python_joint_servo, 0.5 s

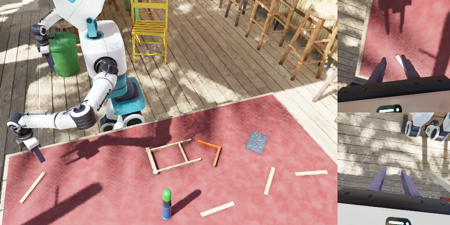R joints 103 66 -101 123 95 -88 57, 371 -280 167, 0 0 -100, 0 100 0, 49. L joints 105 67 -115 95 95 -79 54, 457 405 118, 0 0 -100, -46 89 0, 50. Torso joints 341. Base. Camera 91 1285 1186, -23 -66 -72, -95 31 1
right.servo_j([1.804, 1.160, -1.765, 2.155, 1.659, -1.542, 0.987])
right.gripper.move(0.049)
left.servo_j([1.840, 1.169, -2.007, 1.662, 1.664, -1.379, 0.944])
left.gripper.move(0.050)
torso.move(0.341)
base.move(0.000, 0.000, 0.000)

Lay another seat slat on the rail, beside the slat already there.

right.servo_j([1.804, 1.159, -1.766, 2.154, 1.659, -1.541, 0.986])
left.servo_j([1.685, 1.035, -1.975, 1.176, 1.744, -1.311, 0.908])
